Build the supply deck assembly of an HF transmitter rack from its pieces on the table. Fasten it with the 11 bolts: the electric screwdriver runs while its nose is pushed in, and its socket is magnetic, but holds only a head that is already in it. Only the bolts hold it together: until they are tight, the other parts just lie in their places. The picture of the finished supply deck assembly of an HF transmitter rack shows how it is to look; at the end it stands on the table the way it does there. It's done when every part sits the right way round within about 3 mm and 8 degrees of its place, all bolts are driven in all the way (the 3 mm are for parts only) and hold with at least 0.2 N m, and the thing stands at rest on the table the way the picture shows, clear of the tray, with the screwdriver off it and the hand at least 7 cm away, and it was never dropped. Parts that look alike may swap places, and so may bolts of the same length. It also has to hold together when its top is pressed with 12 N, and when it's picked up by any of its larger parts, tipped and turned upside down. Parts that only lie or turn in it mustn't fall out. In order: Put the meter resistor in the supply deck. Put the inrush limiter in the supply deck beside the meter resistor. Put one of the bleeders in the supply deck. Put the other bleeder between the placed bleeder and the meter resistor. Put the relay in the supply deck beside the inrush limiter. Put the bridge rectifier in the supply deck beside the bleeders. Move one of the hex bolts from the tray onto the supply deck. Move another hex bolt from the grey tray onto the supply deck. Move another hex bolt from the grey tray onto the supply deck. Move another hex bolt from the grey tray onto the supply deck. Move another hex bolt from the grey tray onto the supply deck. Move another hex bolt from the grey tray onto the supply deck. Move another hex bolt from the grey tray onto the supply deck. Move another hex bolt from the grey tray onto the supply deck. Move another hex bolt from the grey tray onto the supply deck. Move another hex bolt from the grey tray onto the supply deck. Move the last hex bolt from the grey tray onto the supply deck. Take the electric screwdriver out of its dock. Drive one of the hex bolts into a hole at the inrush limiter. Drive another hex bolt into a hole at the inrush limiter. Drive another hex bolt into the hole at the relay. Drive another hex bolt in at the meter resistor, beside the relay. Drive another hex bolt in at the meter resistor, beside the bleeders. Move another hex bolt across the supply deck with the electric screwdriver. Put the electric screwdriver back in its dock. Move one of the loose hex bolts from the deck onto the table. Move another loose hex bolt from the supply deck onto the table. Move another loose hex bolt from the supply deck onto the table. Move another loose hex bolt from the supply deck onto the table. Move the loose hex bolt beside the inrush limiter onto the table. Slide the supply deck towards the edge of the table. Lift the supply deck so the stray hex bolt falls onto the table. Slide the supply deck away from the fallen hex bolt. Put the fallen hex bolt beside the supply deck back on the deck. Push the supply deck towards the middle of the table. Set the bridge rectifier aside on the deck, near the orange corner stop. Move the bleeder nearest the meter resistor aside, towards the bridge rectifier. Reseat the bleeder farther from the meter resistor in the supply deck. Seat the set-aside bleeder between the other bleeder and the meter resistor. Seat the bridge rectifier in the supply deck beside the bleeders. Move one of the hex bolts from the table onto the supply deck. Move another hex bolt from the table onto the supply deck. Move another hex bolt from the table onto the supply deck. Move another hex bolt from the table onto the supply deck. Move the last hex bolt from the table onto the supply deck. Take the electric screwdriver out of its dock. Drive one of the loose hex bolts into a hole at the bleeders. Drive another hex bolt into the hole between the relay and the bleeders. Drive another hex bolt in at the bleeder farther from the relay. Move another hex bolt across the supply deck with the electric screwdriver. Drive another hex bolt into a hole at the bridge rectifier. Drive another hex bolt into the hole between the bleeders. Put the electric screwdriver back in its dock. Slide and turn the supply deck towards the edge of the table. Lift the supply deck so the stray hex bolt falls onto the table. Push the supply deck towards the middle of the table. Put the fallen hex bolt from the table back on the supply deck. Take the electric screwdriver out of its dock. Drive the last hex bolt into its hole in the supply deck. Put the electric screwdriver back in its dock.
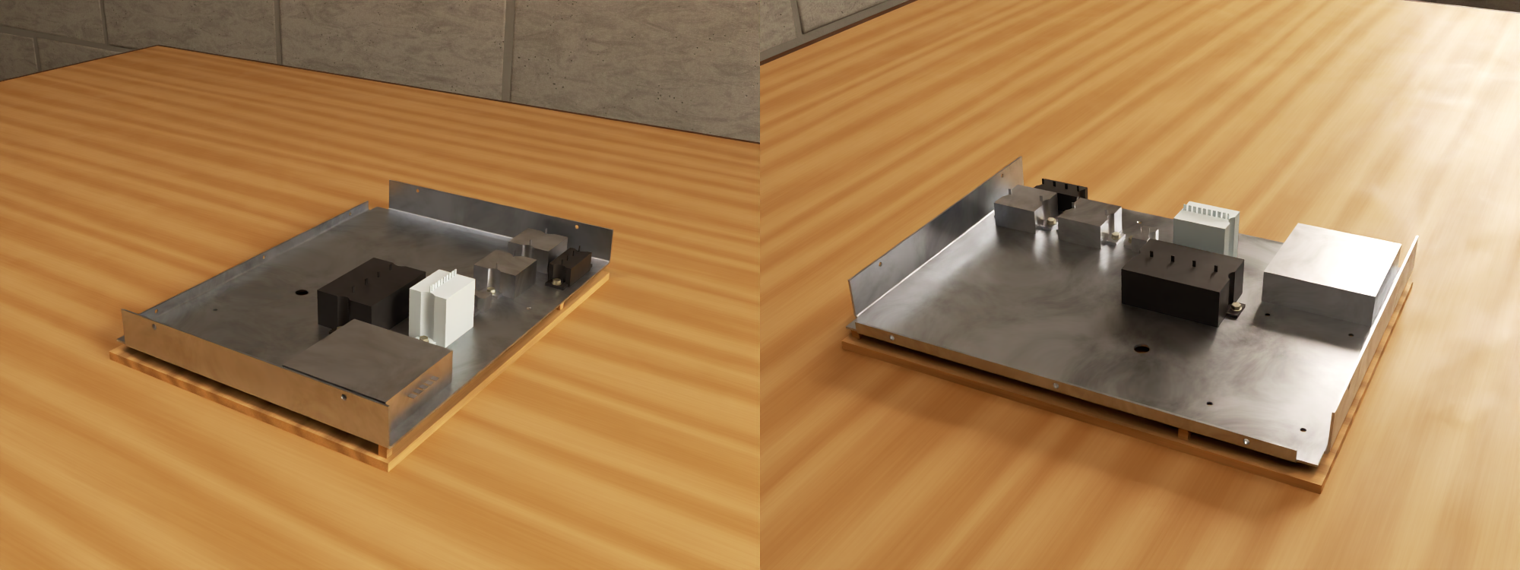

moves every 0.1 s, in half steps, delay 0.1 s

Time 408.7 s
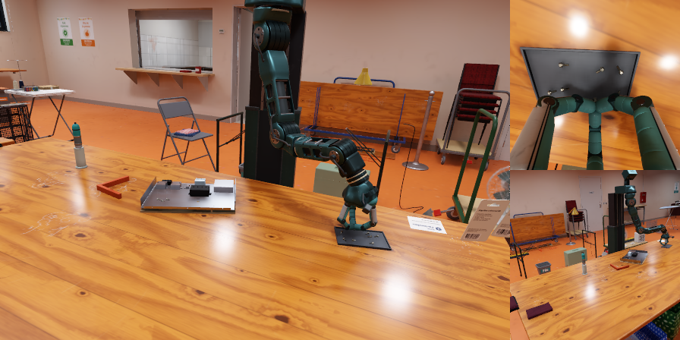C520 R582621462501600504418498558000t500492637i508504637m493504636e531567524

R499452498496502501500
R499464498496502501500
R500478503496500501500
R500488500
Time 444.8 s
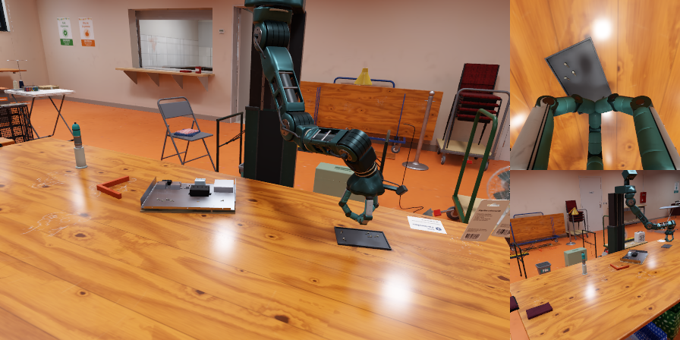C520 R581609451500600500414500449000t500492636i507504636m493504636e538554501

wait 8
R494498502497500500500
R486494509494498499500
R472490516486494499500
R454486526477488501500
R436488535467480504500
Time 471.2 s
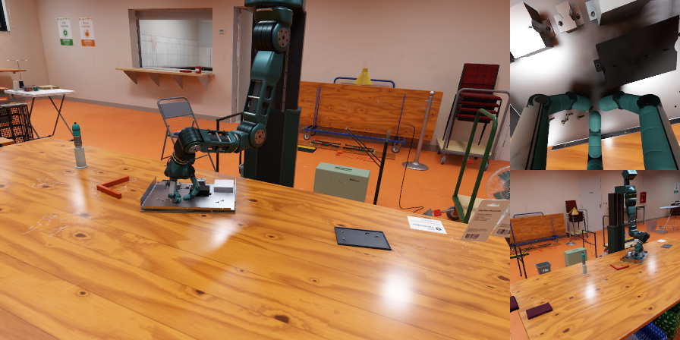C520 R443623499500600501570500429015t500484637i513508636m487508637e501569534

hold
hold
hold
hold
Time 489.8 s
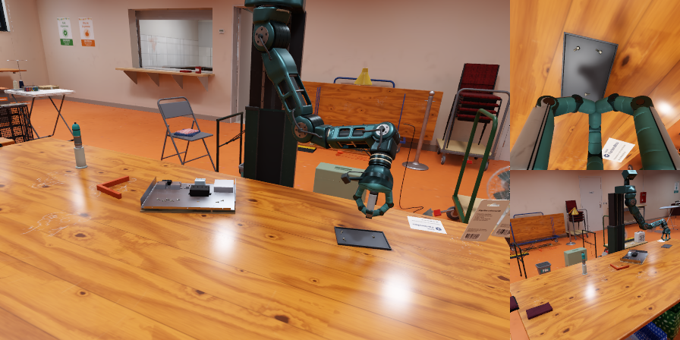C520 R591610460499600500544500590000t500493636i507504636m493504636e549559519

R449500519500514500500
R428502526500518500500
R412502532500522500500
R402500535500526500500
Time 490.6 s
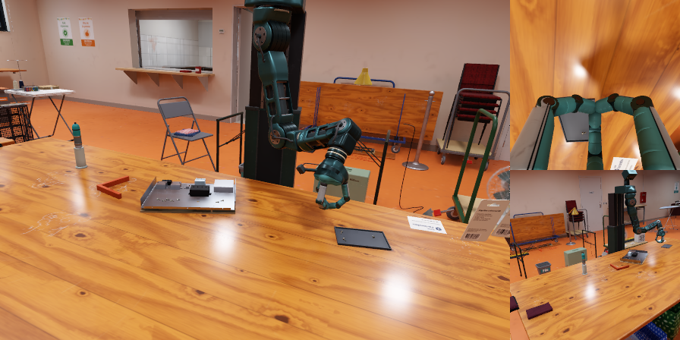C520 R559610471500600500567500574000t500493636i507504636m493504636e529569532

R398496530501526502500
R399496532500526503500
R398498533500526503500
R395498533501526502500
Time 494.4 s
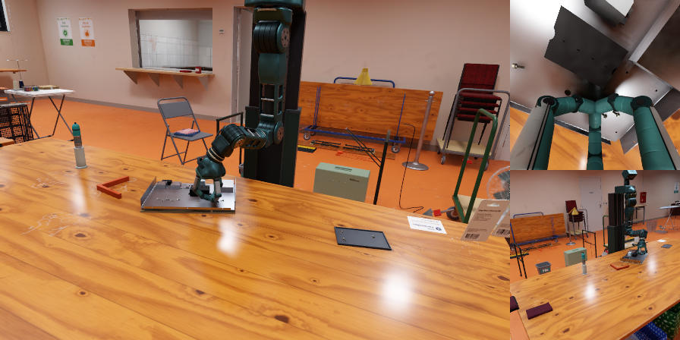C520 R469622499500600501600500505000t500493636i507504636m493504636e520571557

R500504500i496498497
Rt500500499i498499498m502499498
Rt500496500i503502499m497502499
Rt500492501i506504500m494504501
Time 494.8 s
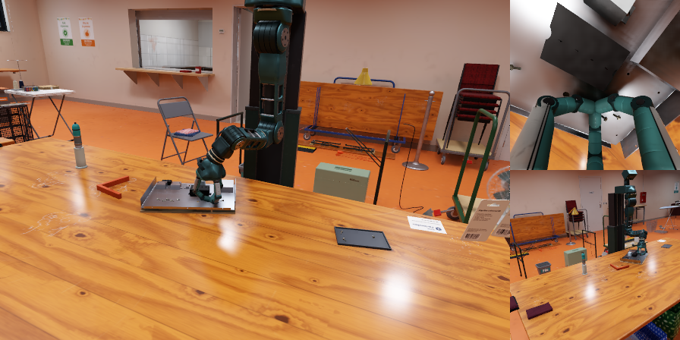C520 R469623500500600500600500505000t500493635i507504636m493504636e520571557

hold
hold
Rt500497501m498501501
Rm498501500
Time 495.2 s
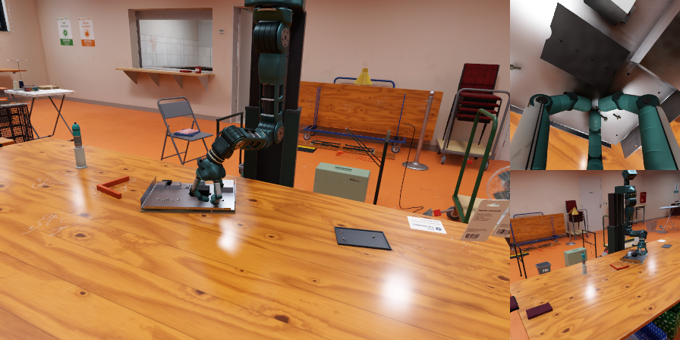C520 R469623500500600500600500505013t500485636i513507636m488507636e520571557

hold
hold
hold
hold
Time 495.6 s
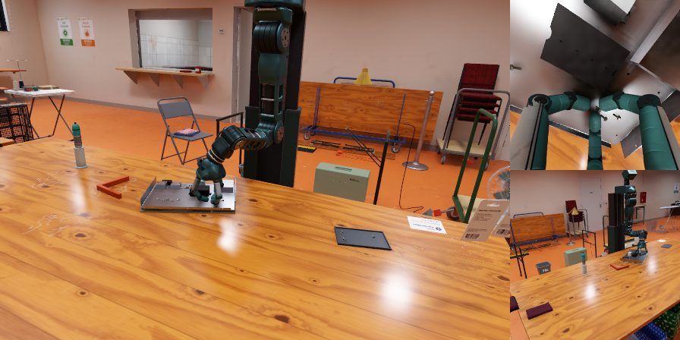C520 R469623500500600500600500505015t500484636i513508636m486508636e520571557

hold
hold
hold
hold
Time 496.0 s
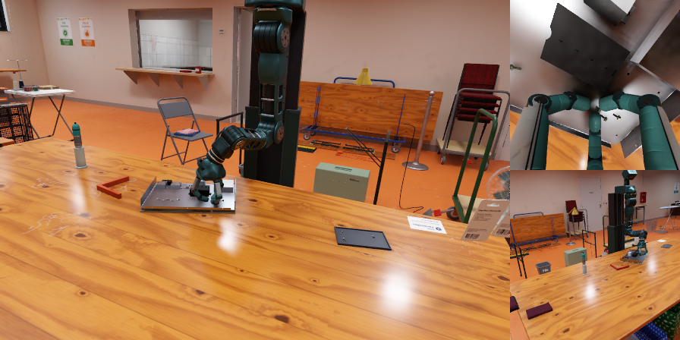C520 R469623500500600500600500505015t500484636i513508636m486508636e520571557

hold
R501496502
R501490502
R500478500
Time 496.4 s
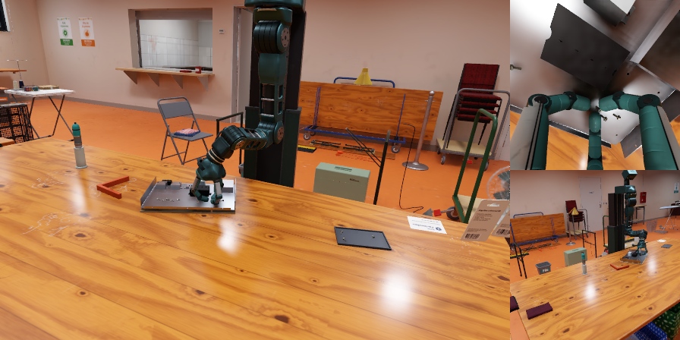C520 R469623500500600500600500505015t500484637i513508636m486508636e520571557

R500466500t500501499
R503450497
R511442494500498500500t500501500
R527448488500496500500
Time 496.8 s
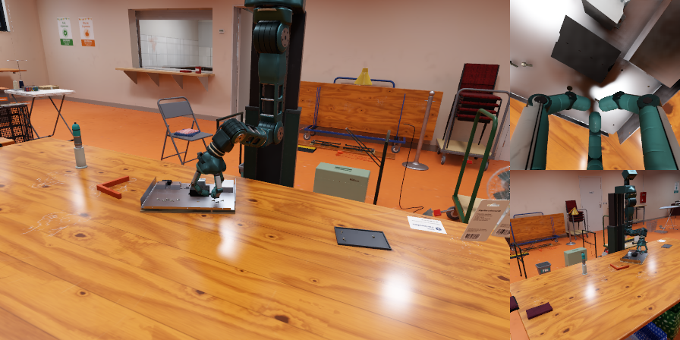C520 R469616500500600500600500505015t500484636i513508636m486508636e519571557

R546460483502492499500
R567476478502488499500
R586488472500486500500
R596496472500484500500
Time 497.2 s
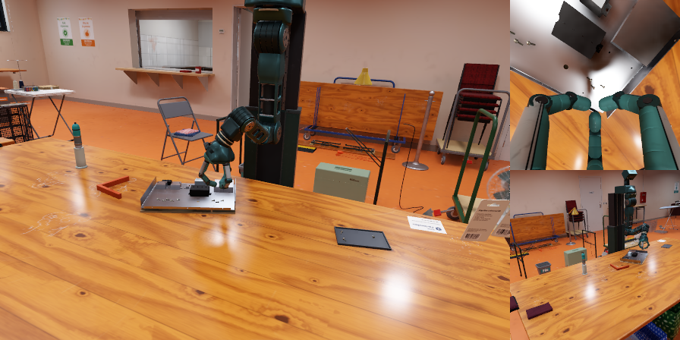C520 R478607496499600500599501510015t500484637i513508636m486508636e518571556

R601500468500484497500
R602504467500482497500
R604508468500482497500
R605510467500482497500
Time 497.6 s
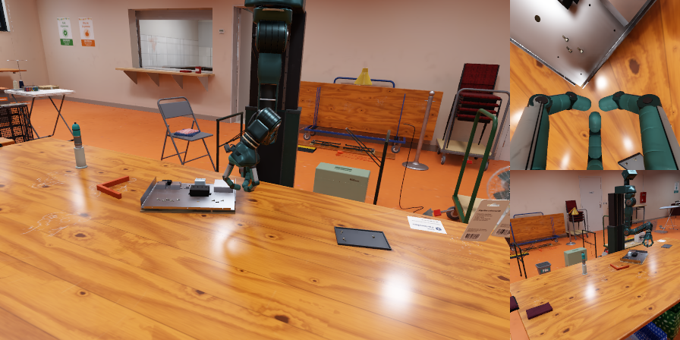C520 R499606490499600500598501522015t500485637i513508636m486508636e515572556

R609510462500484497500
R607506460500484497500
R607504460500482497500
R604500463500482497500
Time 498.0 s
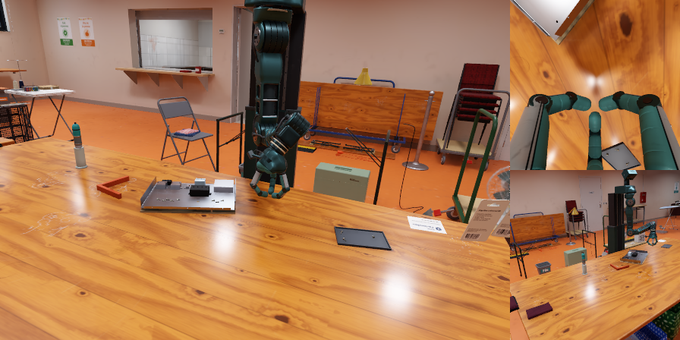C520 R521608482499600500594501534015t500485637i513508636m486508636e516572547

R602496467502482499500
R604498468500482500500
R605502470499482498500
R604504468500482497500
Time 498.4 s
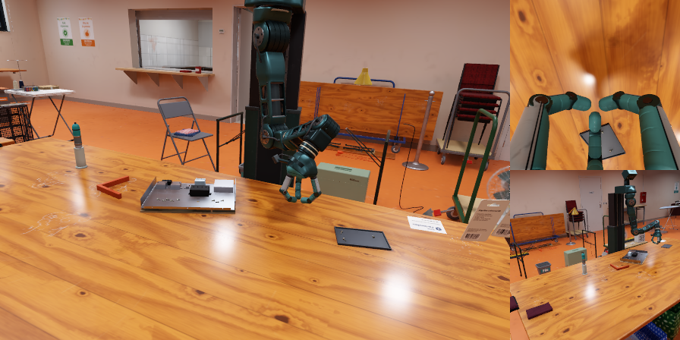C520 R543608475498600501589501546015t500485637i513508636m486508636e524570535

R603504464500484497500
R603504461499484498500
R605502460499482498500
R606500461500482497500
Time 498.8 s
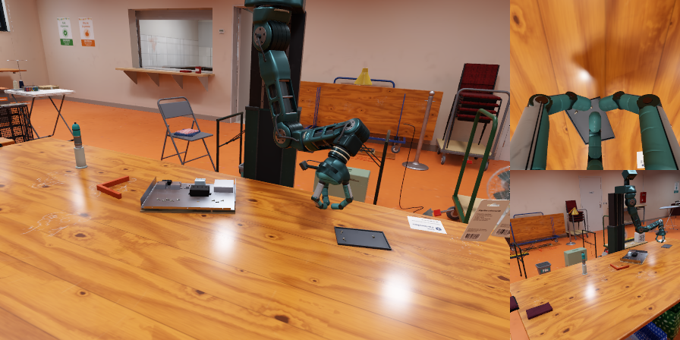C520 R565609467499600500582501557015t500485637i513508636m486508636e537566525

R606498464500484497500
R595500470499486498500
R579502479499486498500
R555502485499490498500
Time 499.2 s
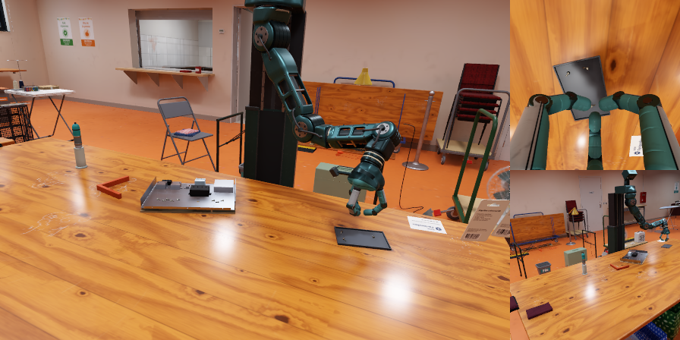C520 R587609460499600500575500566015t500485637i513508636m486508636e551556516

R535502489499494498500
R516500494
R506500498
hold
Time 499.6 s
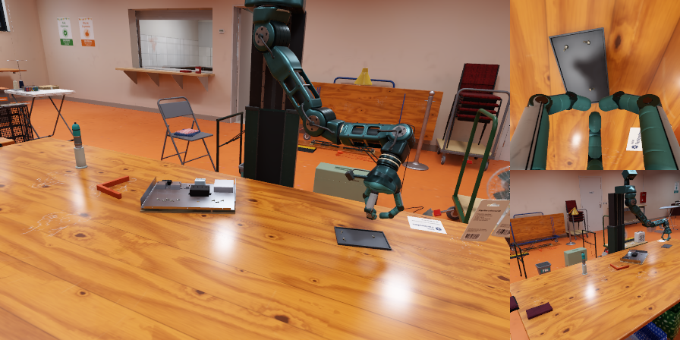C520 R595609457499600500571500570015t500485637i513508636m486508636e558551513

hold
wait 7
R500504500
R500510500502502499500
R500518500503506497500
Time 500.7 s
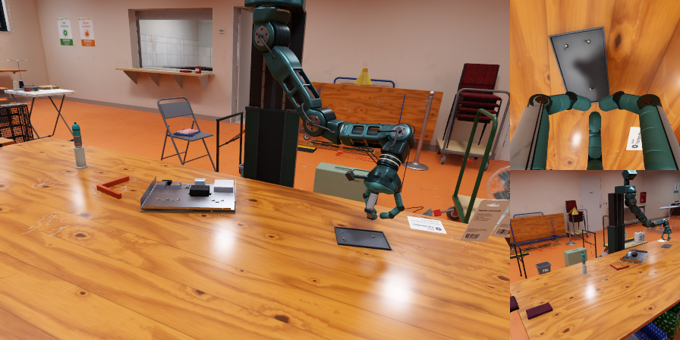C520 R596610457500600500571500570015t500485637i513508636m486508636e558551513

R500528500505508496500
R498538501505508496500
R497544500503508495500
R497542500503508495500
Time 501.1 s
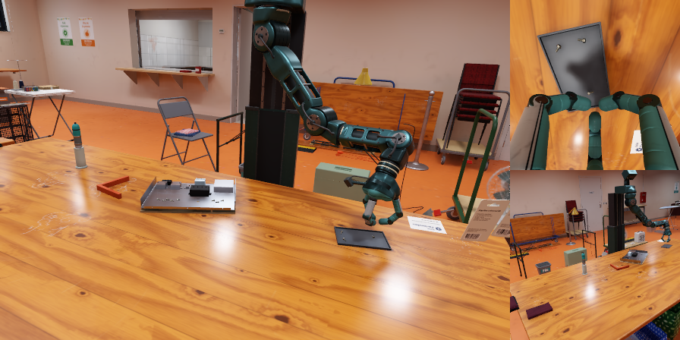C520 R596615458502600503575497566015t500485637i513508636m486508636e558550511

R497536500
R497528500502502499500
R498522501
R500516500
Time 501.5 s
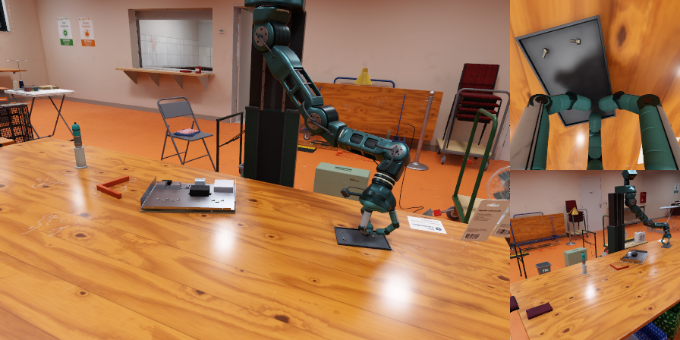C520 R595623457504600504577494563015t500485637i513508636m486508636e558549509

R500512500
R502506499
R501504502
Rt500504500i496498500m504498500
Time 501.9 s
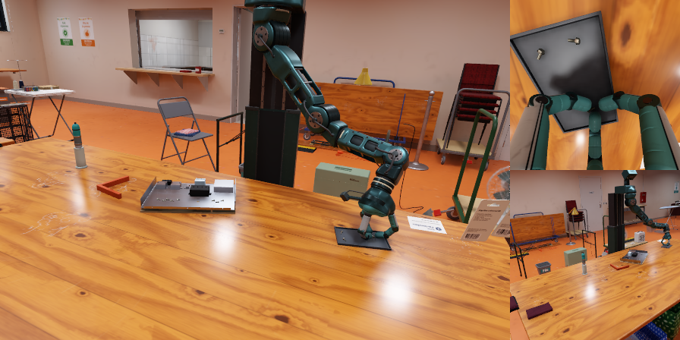C520 R595626457504600504577494563014t500485636i513508636m486508636e559548509

R504504502
R501504502502498499500t500504501i496498500m504498500
R501502502502496499500t500503501i496498500m504498500
R498502501t500503501i496498500m504498500
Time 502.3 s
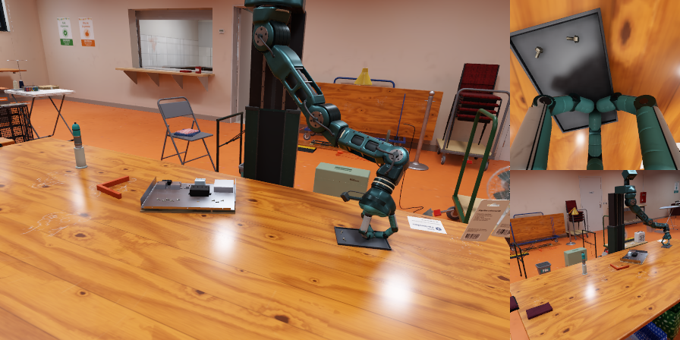C520 R595626457505600504577494564006t500490635i510506636m489506636e559547508

R498504501500498500500t500503501i496498500m504498500
R498504501500498500500t500499501i499500500m501500500
Rt500501499i497498498m502499498
Rt500502498i496498496m504498496
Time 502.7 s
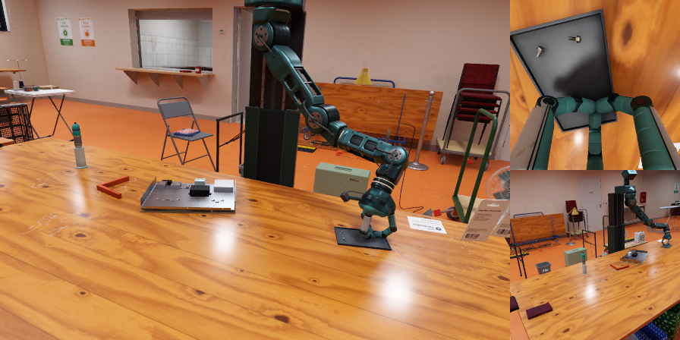C520 R595626457505600505576493565000t500492636i507504637m492505637e559548509

Ri496498497m504498497
hold
hold
hold
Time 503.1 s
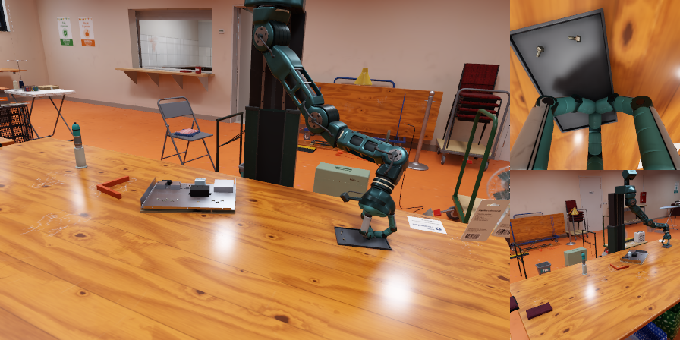C520 R595626457505600505576493565000t500492635i507504636m492505636e559548509

R500502500
R500498500
R500488500
R500476500498500501500
R499464498497500503500
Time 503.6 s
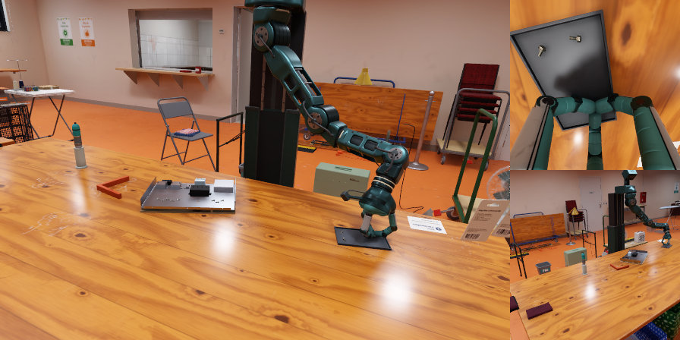C520 R596624457505600505576493565000t500492635i507504636m492505636e559548509

R497452503497500505500
R500448503495500507500
R500450503495502507500
R501462502
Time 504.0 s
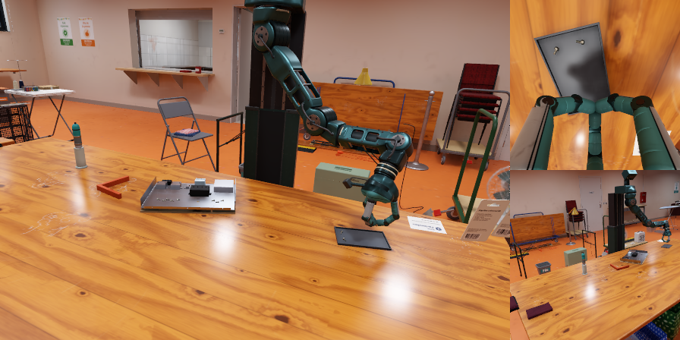C520 R595615458501600501576498565000t500492635i507504636m492505636e558550511

R502474499498500501500
R502488499498500501500
R500496500
R500500500501500502500
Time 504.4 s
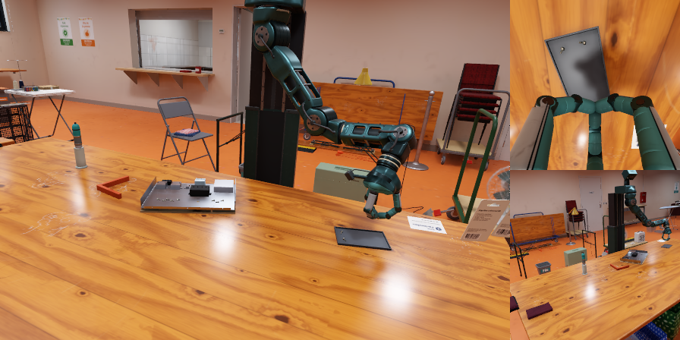C520 R595610458500600500576500565000t500492635i507504636m492505636e558550512

hold
hold
hold
hold
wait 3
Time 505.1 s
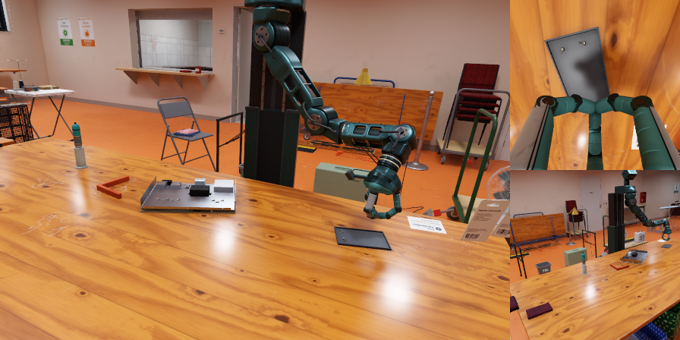C520 R595610458499600501576500565000t500492635i507504636m492505636e559550512

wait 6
R493498501
R483496504
R467494507498502501500
R449492511498504501500
R428490516498506501500
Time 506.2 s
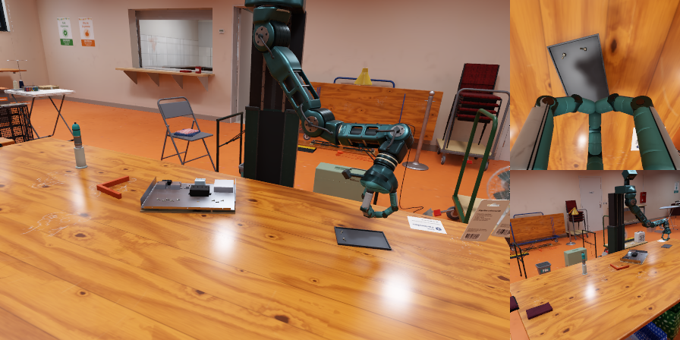C520 R592609458499600500577501564000t500492635i507504636m492505636e556553513

R409490521500508500500
R397488526500510500500
R391488528499512498500
R392490527499514498500
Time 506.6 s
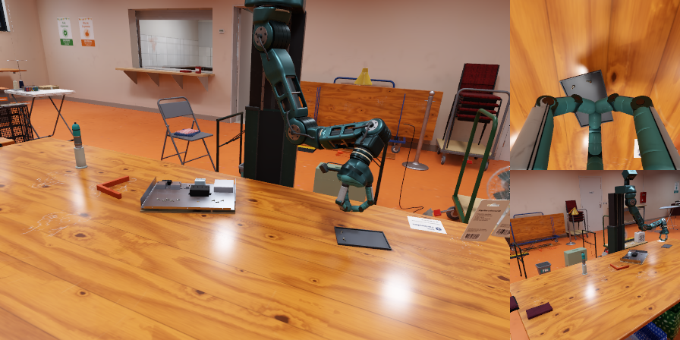C520 R574607463499600499580501560000t500492635i507504636m492505636e543562520

R392494527499514498500
R394498526497516500500
R391502525497520500500
R392502527497522500500
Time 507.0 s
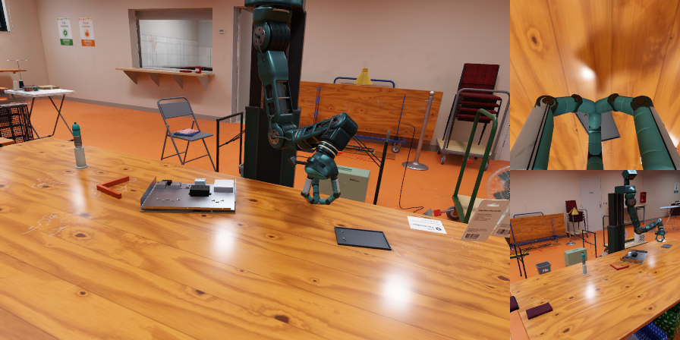C520 R551605468501600498586500551000t500492635i507504636m492505636e529569530

R394502529499524498500
R395502527500528500500
R393500524501532502500
R395500524501534502500
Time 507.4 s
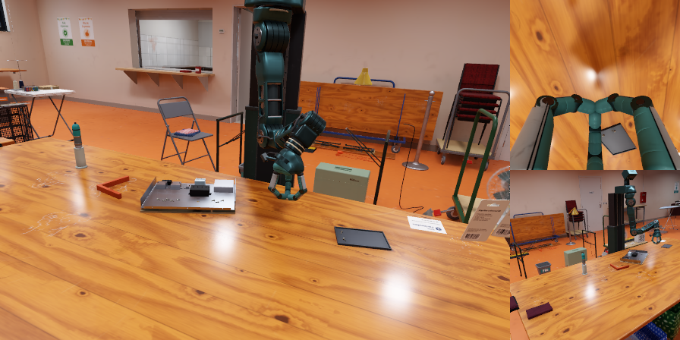C520 R528606474502600496594499535000t500492635i507504636m492505636e519571540

R399502529503534503500
R399502529503536503500
R392500527504540502500
R391498525504542502500
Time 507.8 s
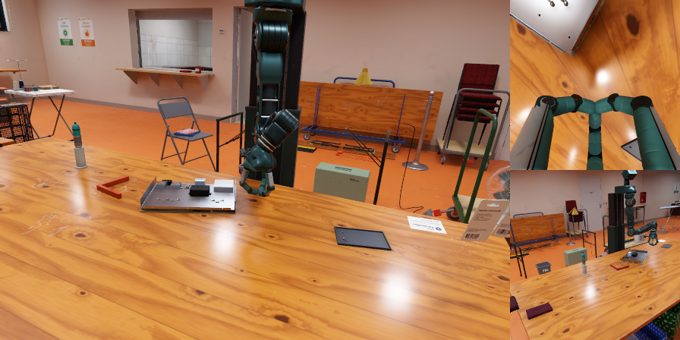C520 R507606480501600497599499510000t500492635i507504636m492505636e515572545

R395496527503542503500
R398498528503544503500
R395502527501546502500
R391504525501546502500
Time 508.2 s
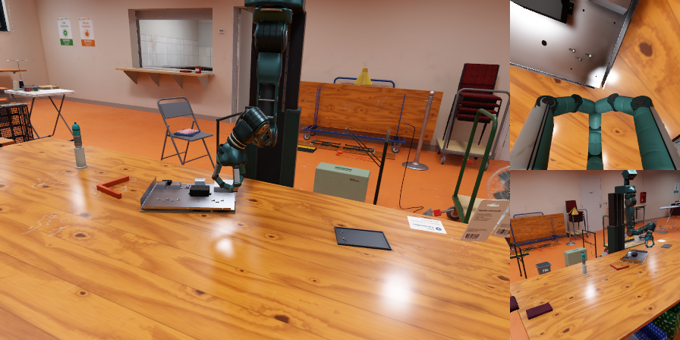C520 R484605487501600499598499479000t500492635i507504636m492505636e514572544

R390508524501546502500
R393512524503546503500
R400516526503546503500
R415520523501540502500
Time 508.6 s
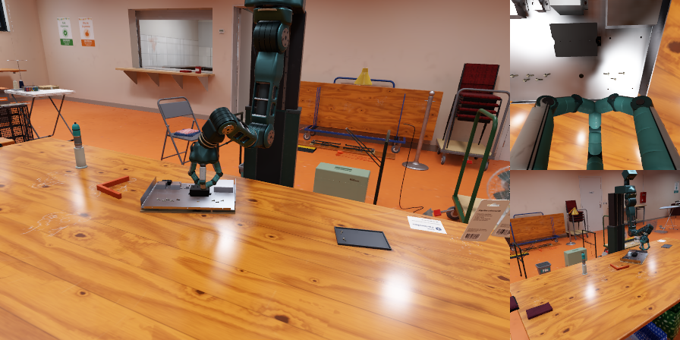C520 R462607493501600499586499448000t500492635i507504636m492505636e509571538

R433524517501530502500
R456524510501520502500
R477520504501512502500
R490514500
